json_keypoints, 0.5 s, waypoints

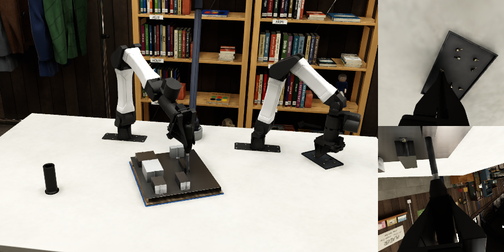R 383 39 155, 63 65 -44, -72 70 0, 33. L 143 541 25, 1 -2 -100, -73 69 -2, 1. Camera 1689 208 791, -91 -12 -40, -14 99 2
{"right": {"points": [308.1, -38.2, 207.0, 402.3, 20.9, 154.7, 364.5, 57.5, 154.6]}, "left": {"points": [142.4, 543.4, 145.1, 135.6, 548.5, 24.9, 151.2, 533.7, 25.4]}}

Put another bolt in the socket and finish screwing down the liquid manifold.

{"right": {"points": [308.1, -38.2, 206.4, 398.7, 24.3, 153.9, 368.1, 54.0, 153.9]}, "left": {"points": [142.6, 543.9, 148.5, 136.3, 548.4, 28.3, 150.8, 534.7, 28.7]}}
